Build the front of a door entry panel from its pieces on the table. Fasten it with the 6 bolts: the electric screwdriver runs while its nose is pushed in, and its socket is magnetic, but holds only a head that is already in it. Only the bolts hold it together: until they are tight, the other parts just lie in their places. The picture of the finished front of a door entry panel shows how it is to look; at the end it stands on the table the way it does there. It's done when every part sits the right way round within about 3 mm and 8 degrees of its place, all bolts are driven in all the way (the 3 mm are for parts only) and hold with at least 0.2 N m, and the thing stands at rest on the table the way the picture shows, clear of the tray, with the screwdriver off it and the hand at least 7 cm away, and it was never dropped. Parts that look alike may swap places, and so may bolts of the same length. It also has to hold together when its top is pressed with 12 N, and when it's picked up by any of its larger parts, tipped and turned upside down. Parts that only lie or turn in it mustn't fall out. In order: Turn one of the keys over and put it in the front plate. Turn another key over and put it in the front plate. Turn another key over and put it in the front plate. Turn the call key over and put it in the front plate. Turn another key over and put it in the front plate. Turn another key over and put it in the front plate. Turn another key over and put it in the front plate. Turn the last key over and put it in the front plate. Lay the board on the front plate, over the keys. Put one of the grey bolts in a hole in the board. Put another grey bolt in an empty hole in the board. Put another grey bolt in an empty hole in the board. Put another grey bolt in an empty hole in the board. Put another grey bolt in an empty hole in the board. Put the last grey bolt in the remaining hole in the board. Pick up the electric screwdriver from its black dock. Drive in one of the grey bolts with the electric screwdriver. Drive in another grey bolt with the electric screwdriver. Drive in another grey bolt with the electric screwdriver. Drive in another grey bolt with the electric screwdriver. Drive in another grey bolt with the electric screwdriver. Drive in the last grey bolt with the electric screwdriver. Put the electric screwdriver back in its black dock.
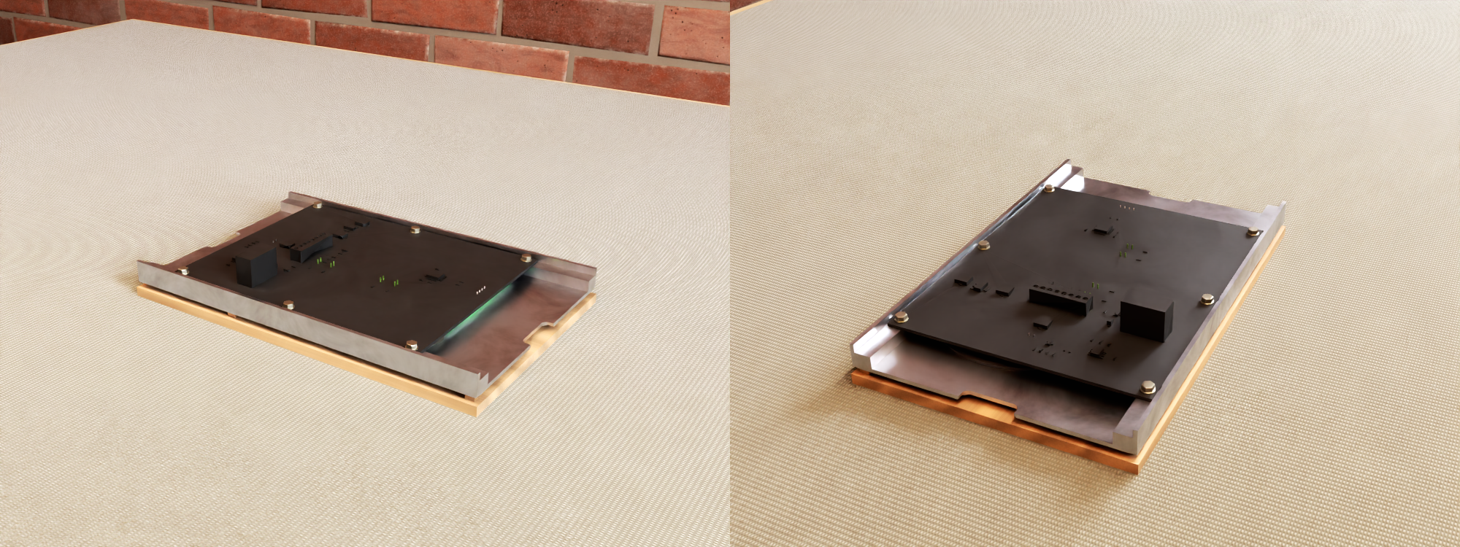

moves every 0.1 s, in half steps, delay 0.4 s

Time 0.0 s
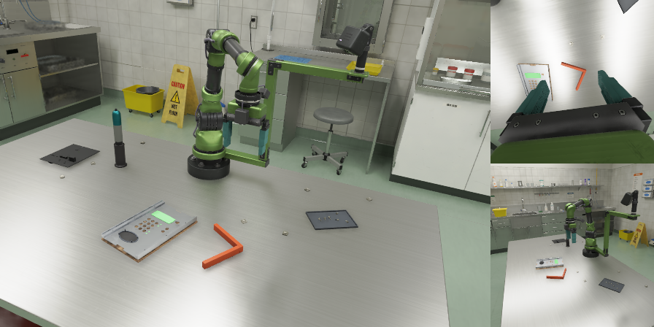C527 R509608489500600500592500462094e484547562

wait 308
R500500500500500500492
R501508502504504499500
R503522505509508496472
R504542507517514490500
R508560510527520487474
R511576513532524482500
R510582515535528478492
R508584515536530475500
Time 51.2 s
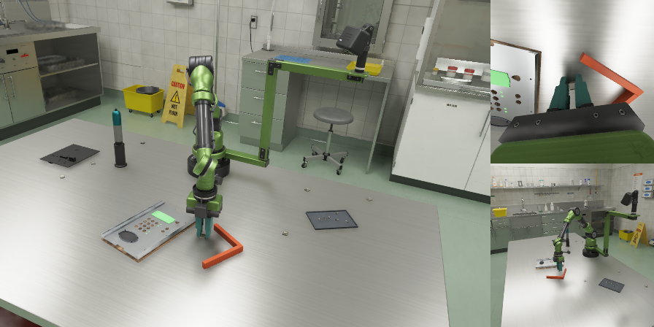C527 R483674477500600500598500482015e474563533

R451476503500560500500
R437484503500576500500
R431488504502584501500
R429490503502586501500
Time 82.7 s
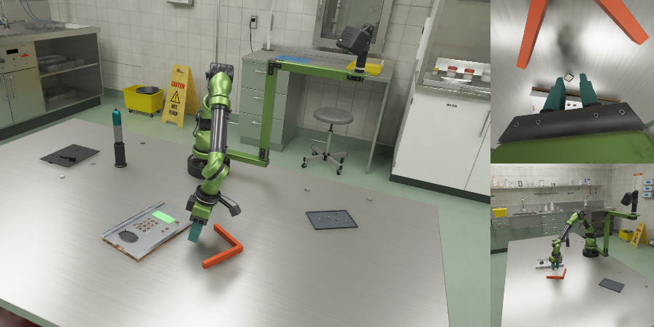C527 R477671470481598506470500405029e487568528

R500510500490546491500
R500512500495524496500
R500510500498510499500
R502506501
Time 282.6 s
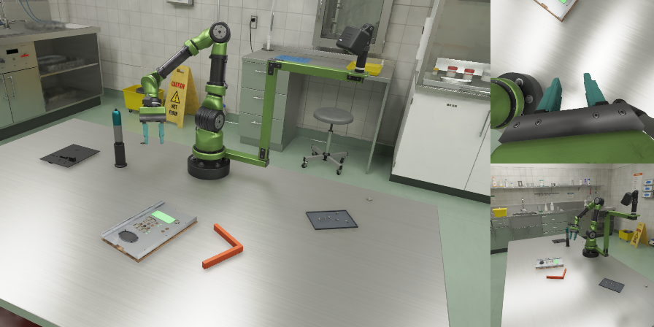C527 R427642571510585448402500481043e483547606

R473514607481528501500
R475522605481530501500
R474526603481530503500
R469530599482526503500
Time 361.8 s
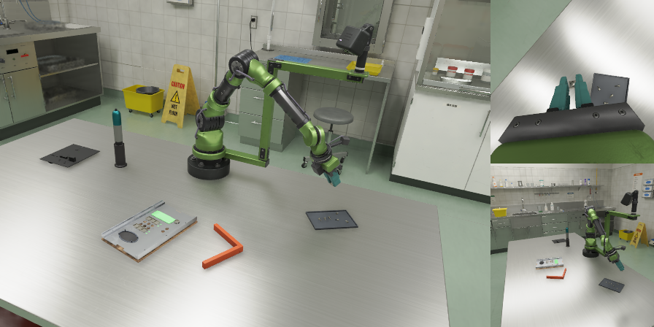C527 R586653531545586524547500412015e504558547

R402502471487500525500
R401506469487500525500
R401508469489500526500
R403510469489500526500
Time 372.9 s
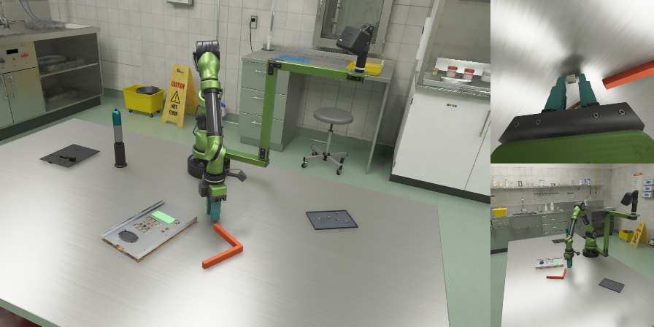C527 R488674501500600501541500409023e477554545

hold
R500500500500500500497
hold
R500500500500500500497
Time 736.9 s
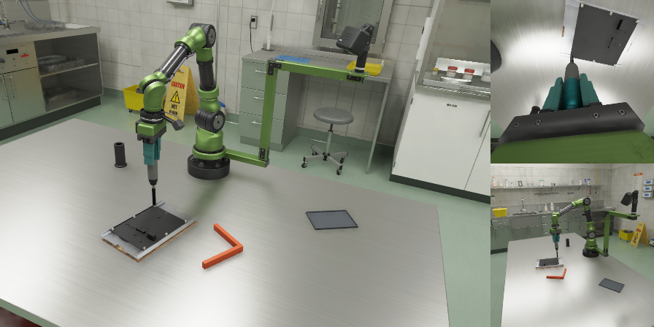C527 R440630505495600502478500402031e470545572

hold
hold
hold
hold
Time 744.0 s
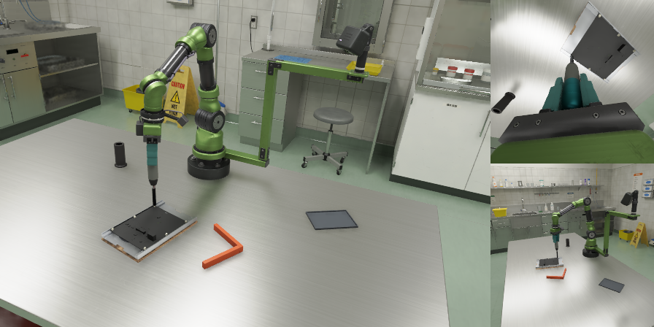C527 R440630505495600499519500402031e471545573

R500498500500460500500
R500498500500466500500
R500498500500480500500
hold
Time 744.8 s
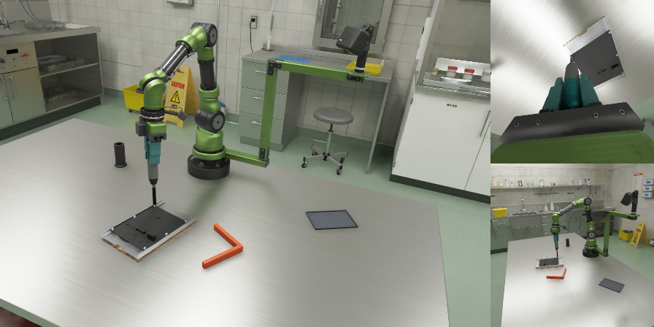C527 R440629505496600498555500417031e471545574

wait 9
R500500500
hold
R498502499
hold
R500500500
hold
hold
R502500501
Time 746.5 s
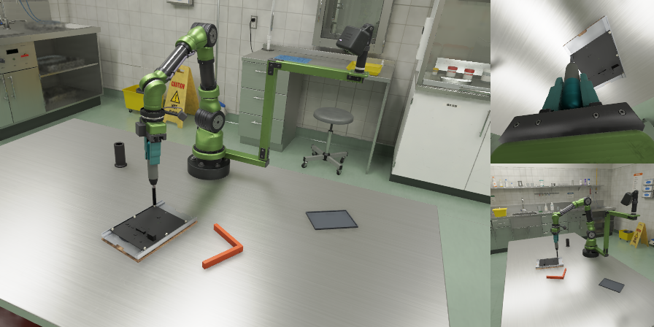C527 R440630505496600498555500416031e471545573

hold
hold
R499500502
hold
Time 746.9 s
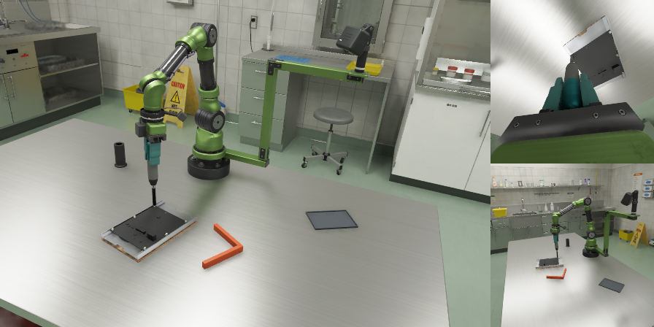C527 R440630505496600497555500416031e471545573

R498498501
hold
R500500500
hold
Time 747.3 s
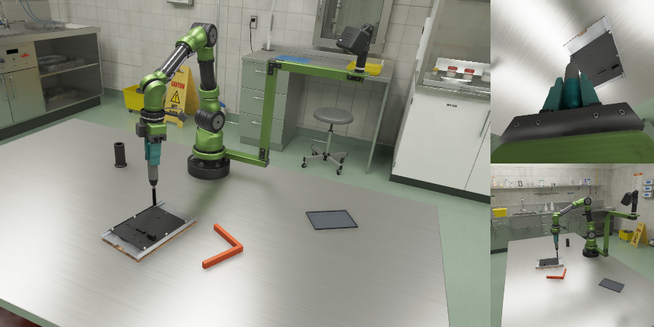C527 R440630505496600497555500417031e471545573

hold
hold
hold
hold
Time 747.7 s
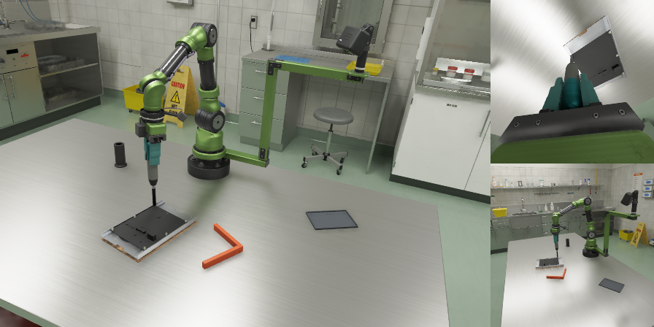C527 R440630505496600497555500416031e471545573

hold
hold
hold
hold
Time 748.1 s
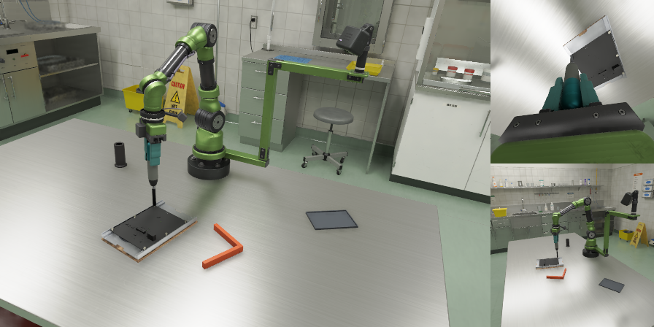C527 R440630505496600497555500416031e471545573

hold
hold
hold
hold
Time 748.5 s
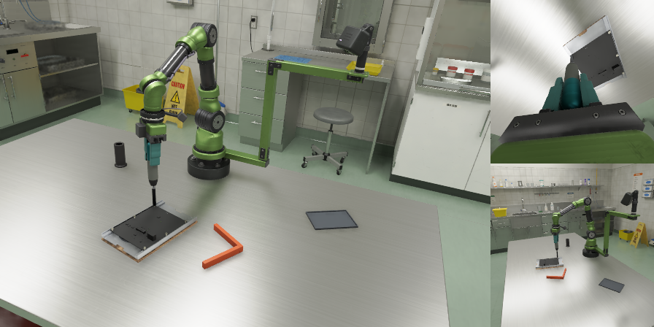C527 R440630505496600497555500416031e471545573

hold
hold
hold
R501500498
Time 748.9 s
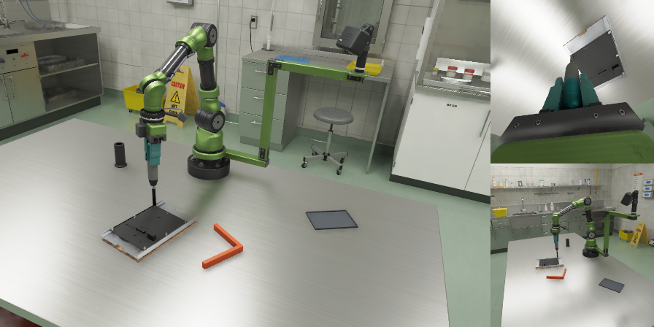C527 R440630505496600497555500416031e471545573

R501502498
R500504500
R500506500
R500508500
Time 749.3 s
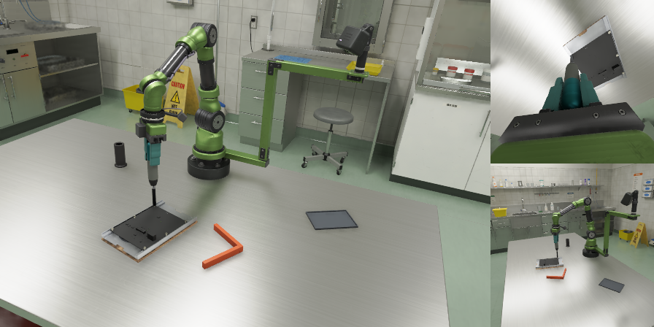C527 R440630505496600497555500416031e471545573

R500508500
R502508501
R502508501
hold
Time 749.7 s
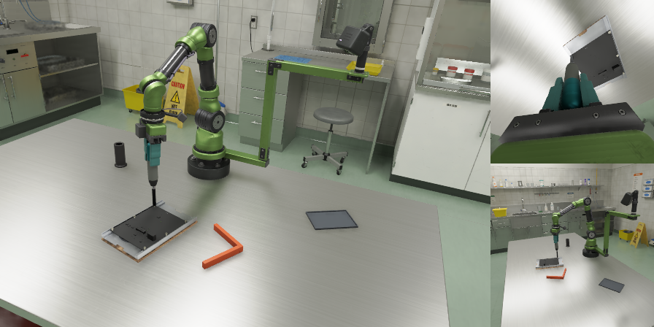C527 R440631505496600498555500416031e471545573

R500508500
R500510500
hold
R502510501
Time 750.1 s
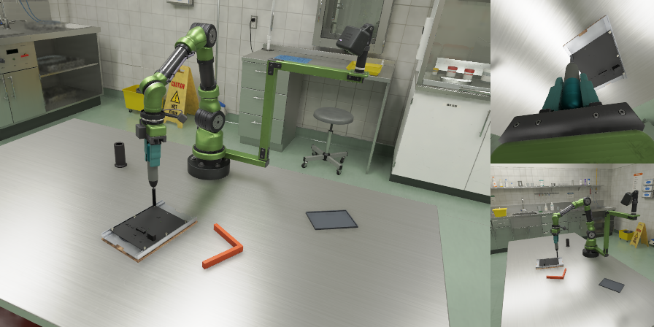C527 R440631505496600498555500416031e471545573

hold
R502510501
hold
hold
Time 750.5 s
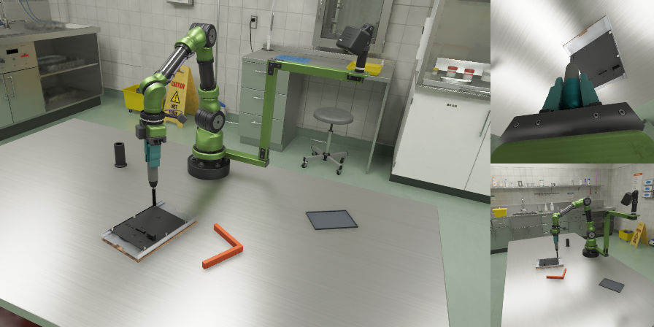C527 R440631504496600498555501416031e470545573

R500510500
hold
hold
hold
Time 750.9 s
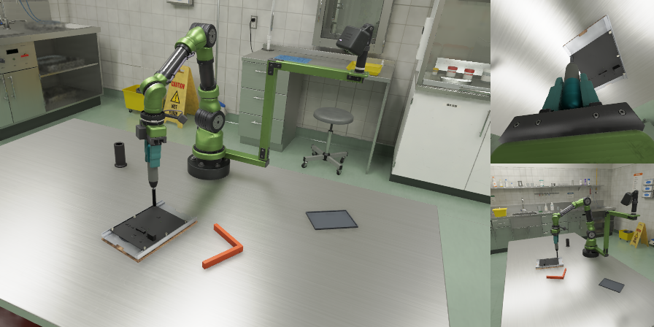C527 R440632504495600498555501416031e471545573

hold
hold
hold
hold
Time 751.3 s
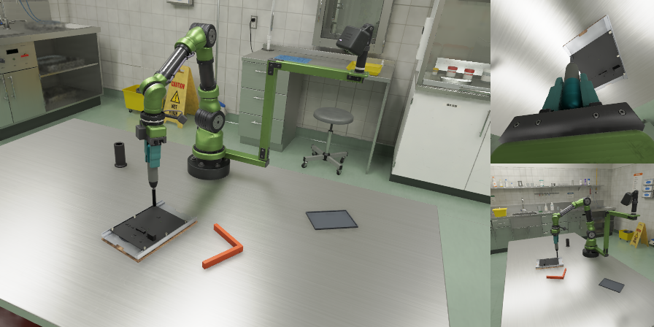C527 R440632504496600498555501416031e470545572

hold
hold
hold
hold
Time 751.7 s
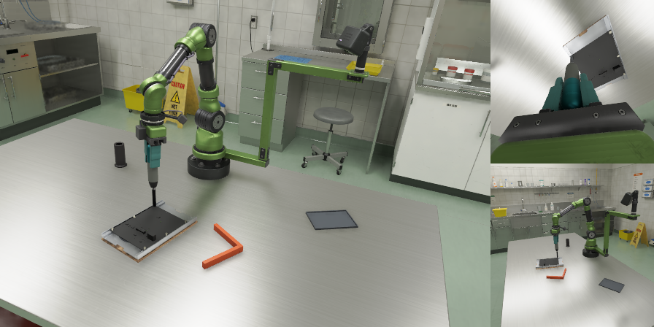C527 R440632504496600498555501416031e470545572

hold
hold
hold
hold
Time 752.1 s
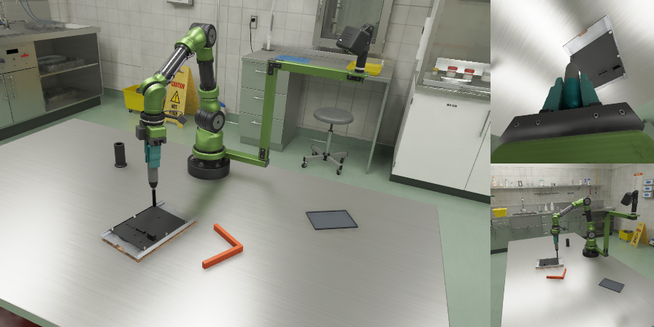C527 R440632504496600498555501416031e470545572

hold
hold
hold
R500502500
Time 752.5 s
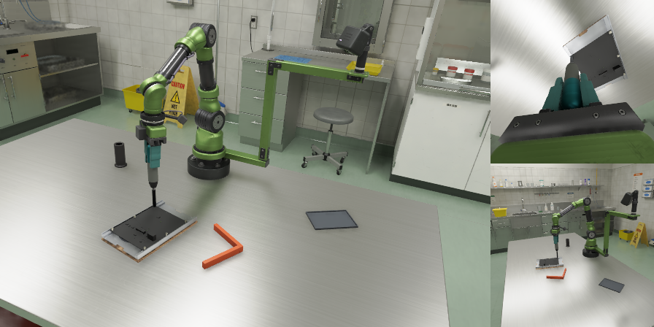C527 R440632504496600498555501416031e470545572

R500496500
R500496500
hold
hold
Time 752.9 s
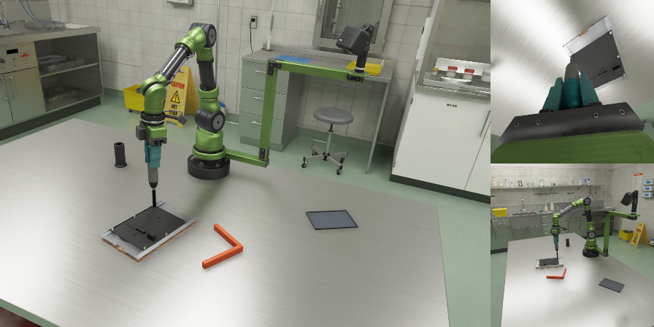C527 R440632504496600498556501417031e470545573

hold
hold
hold
hold
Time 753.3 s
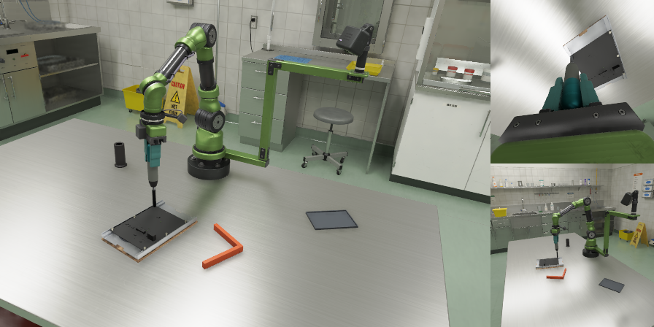C527 R440631505496600498555500417031e471545573

hold
hold
hold
hold
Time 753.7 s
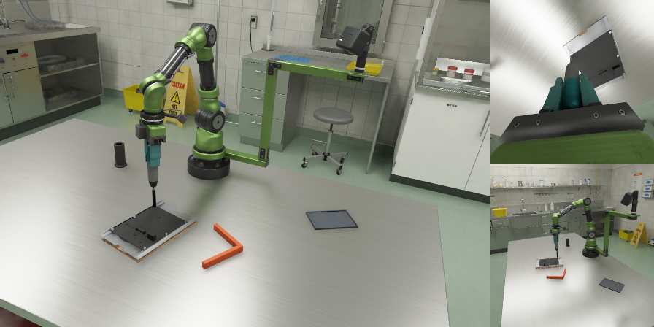C527 R440631505496600498555500417031e471545573

hold
hold
hold
hold
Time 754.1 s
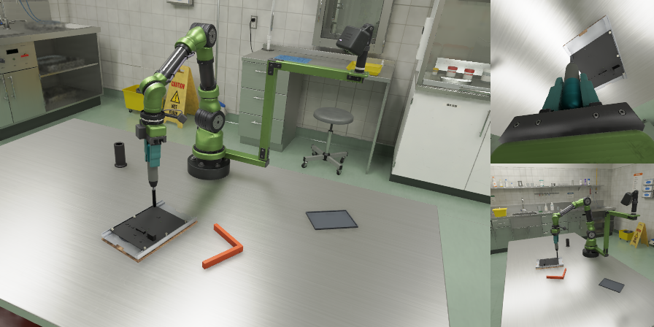C527 R440631505496600498555500417031e471545573

hold
hold
hold
hold
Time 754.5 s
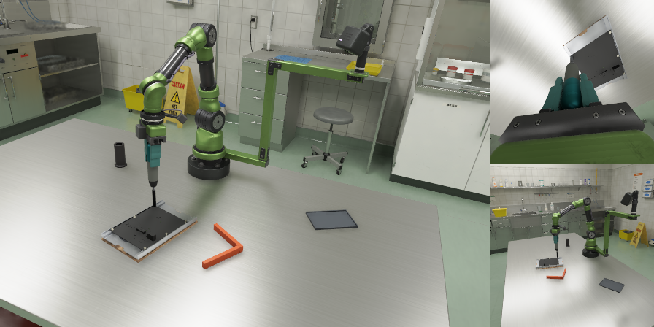C527 R440631505496600498555500417031e471545573

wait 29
R504500499501500502500
R512500495504500507500
R518500488507498512500
R523502485510500515500
R525504484512500518500
R528504483514500518500
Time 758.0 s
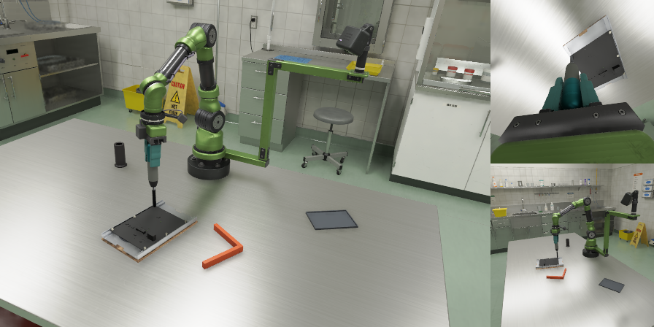C527 R441631504494600498555502416031e471545572

R528506483514500518500
R528508483514500518500
R528508483514500518500
R526510482514500518500
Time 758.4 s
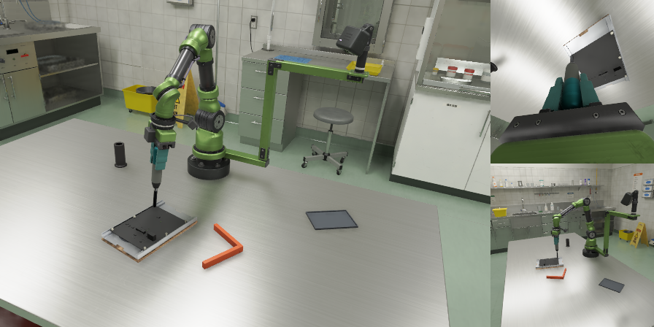C527 R446632501481598507554516418031e470546567

R523506485510500515500
R518500488506500510500
R510492494
R500486500499500496500
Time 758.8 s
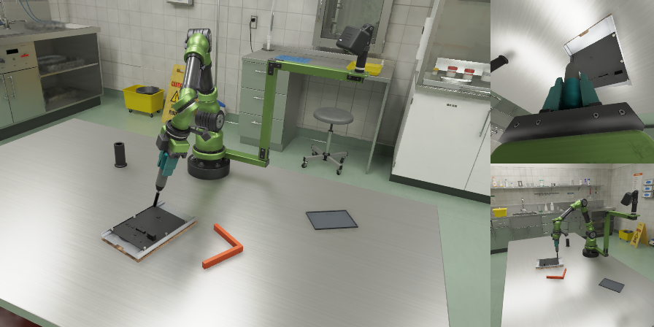C527 R452634497466592517550533420031e469549557

R499476498493500488500
R505468491486500482500
R514466485484500477500
R523470477483500472500
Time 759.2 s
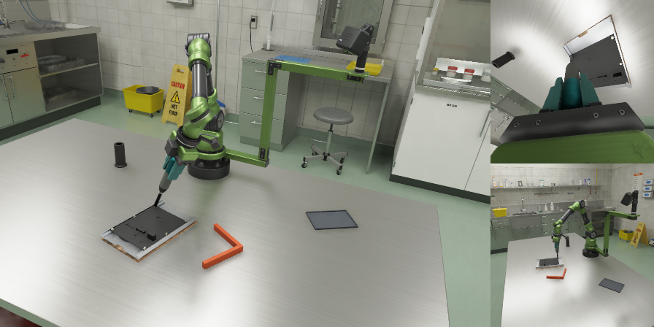C527 R455633495460590521548539422031e470550555

R528478474481500472500
R530488475482500474500
R527496476485500479500
R527504478490500485500
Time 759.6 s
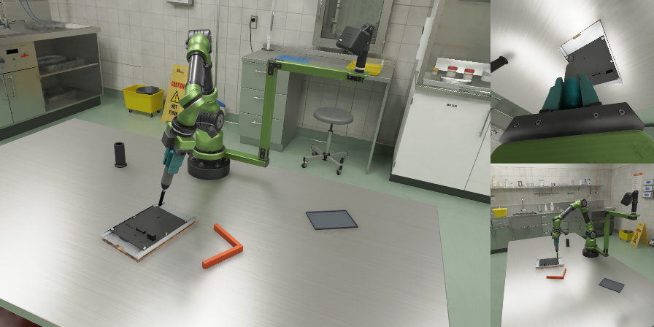C527 R457627493475596511553523418031e470548561

R524506482
R518504486499500498500
R511500491
R505500495
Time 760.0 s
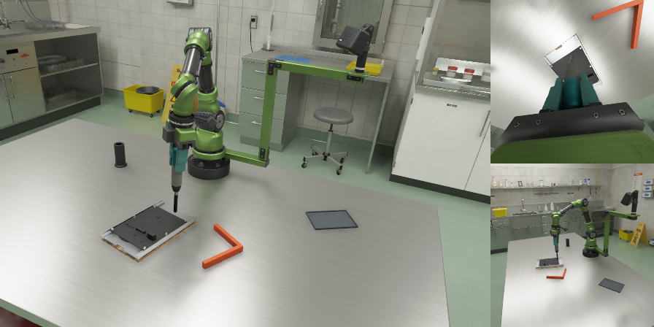C527 R463625487493600499555503417031e470547563

hold
hold
hold
hold
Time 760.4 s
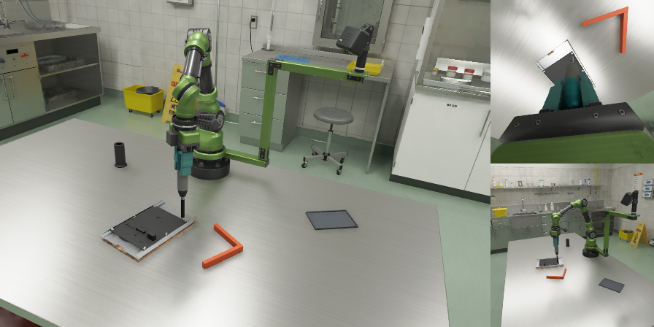C527 R466626485495600498555500417031e469548561

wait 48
R500498500500496500500
R501500502500486500500
R503504503500476500500
R505506504500464500500
R507504504500458500500
R505504504500464500500e492500506
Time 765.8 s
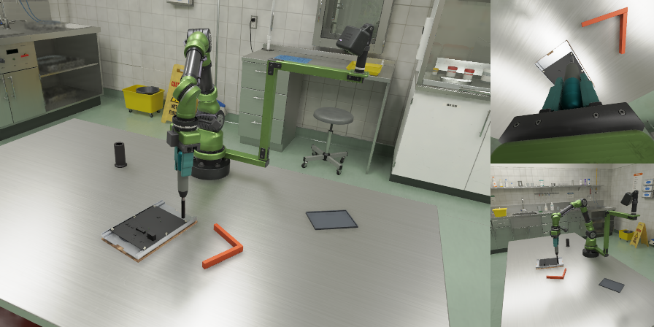C527 R467627485495600498557501418031e469548561

R505504504501472498500
hold
R502498501500496500500
hold
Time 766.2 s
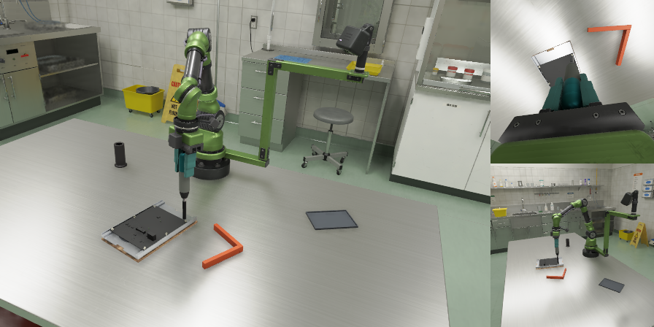C527 R468628485496600496577500436031e469547562

hold
hold
hold
hold
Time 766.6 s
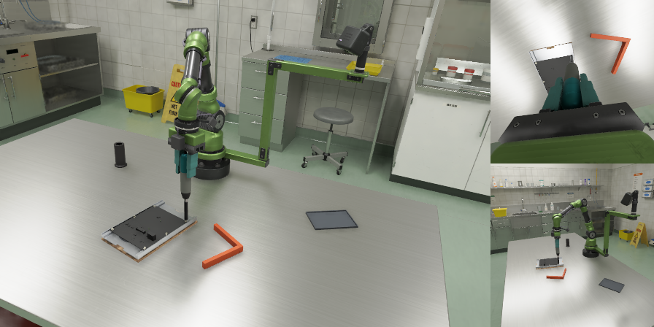C527 R468629486497600496583500444031e468547562

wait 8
R498500499
R498502499
R498504499
R499504498
hold
R501500498
hold
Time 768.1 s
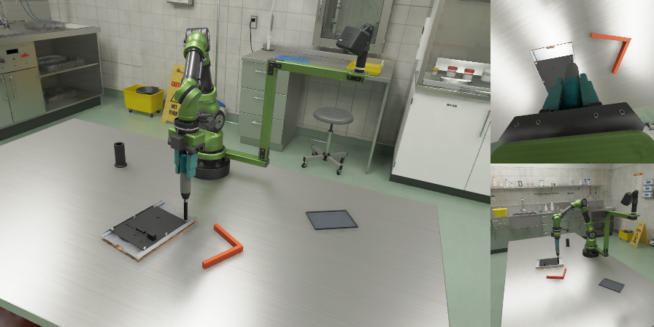C527 R468629486497600496583500444031e468548562

R502498501
R501498502
hold
R499500502
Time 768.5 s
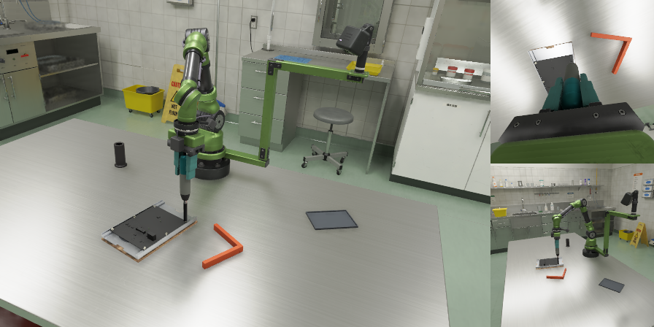C527 R468630485497600496583500444031e468548561

hold
hold
R498500499
hold
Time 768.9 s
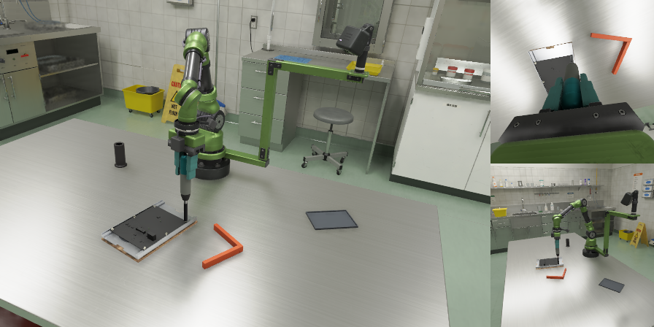C527 R468630486497600496583500444031e468548562

R500500500
hold
hold
hold
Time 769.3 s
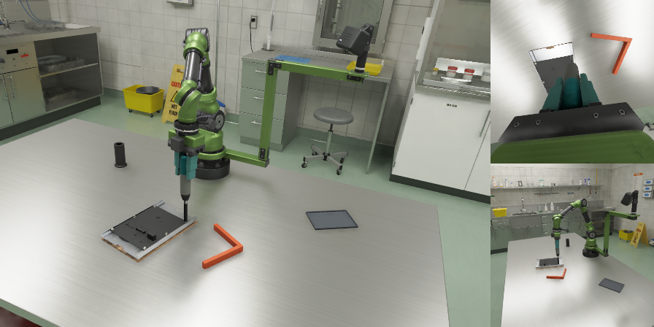C527 R468630486497600496583500444031e468548562

hold
hold
hold
hold
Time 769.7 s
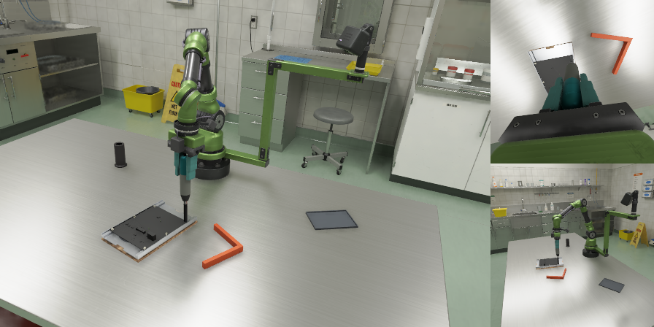C527 R468630486497600496583500444031e468548562

hold
hold
hold
hold
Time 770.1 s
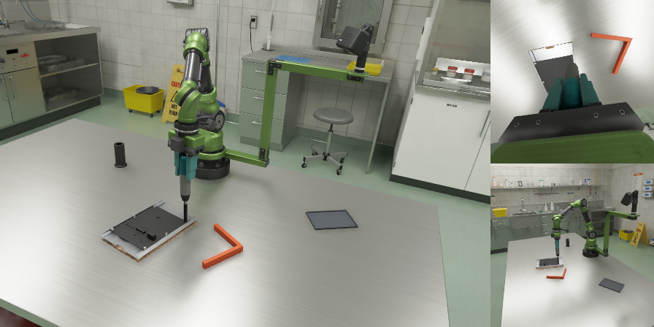C527 R468630486497600496583500444031e468548562

hold
hold
hold
hold
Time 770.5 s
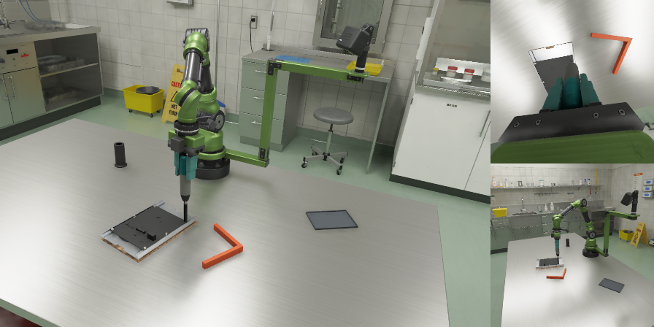C527 R468630486497600496583500444031e468548562

hold
R502500501
R502502501
R502504501
R500506500
R500508500
R499508502
R501508502
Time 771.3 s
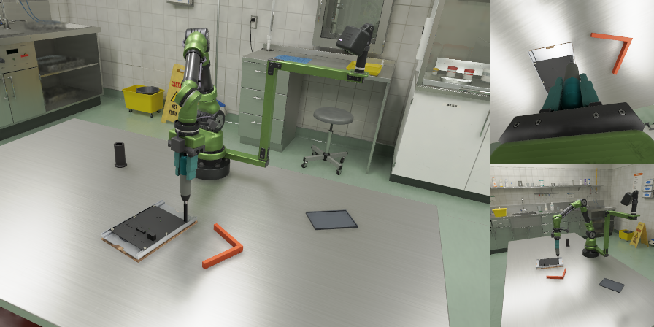C527 R468630486497600496583500444031e468548562

hold
R500508500
R500510500
hold
